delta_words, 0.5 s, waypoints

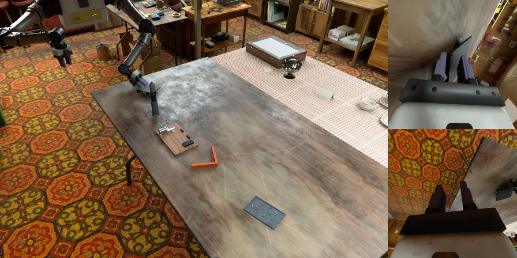R -780 801 1678, 0 100 0, 51 0 86, 33. L -366 1053 1851, 78 50 -36, 47 -86 -19, 26. Base. Camera 1083, -1 62 79, 100 2 0

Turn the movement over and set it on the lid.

R right 0 L right 3 up 5 near 1 tipnear 3 ccw 1 tipright 2 B500500500
